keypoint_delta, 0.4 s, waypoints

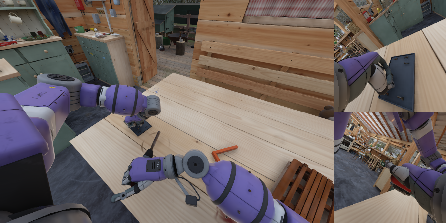R -119 416 99, -58 81 -8, -81 -58 1, 0, tips 67 95 79, 21 40 79, 5 37 75, -11 35 68. L -176 496 393, -7 100 2, 98 7 -17, 0, tips 18 -41 106, 20 -53 107, 7 -45 63, -10 -43 56. Base. Head 35 44. Camera 507, 0 69 72, 100 0 0

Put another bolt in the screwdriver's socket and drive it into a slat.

R500500500501500500501500500t497501501i501500494m500502493r500503494 L499492500502500500502500500t501494497i500505498m500500501r500500501 B500500500 E496500
